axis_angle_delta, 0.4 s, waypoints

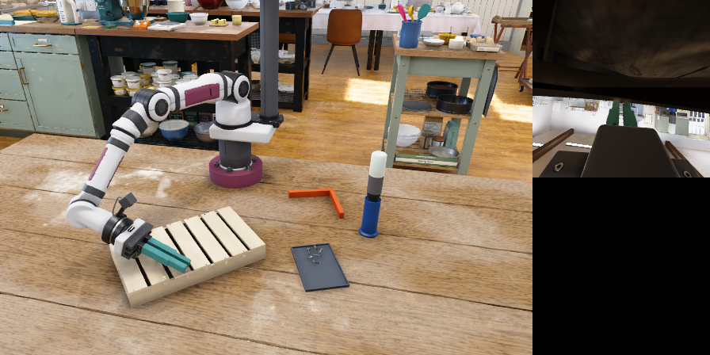R 506 39 818, 8 93 -35, -100 8 -1, 6. Camera 1113 360 1376, -86 -20 -47, -23 97 0

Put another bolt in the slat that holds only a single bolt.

position: 0.1 0.0 -0.5; gripper: 0.0
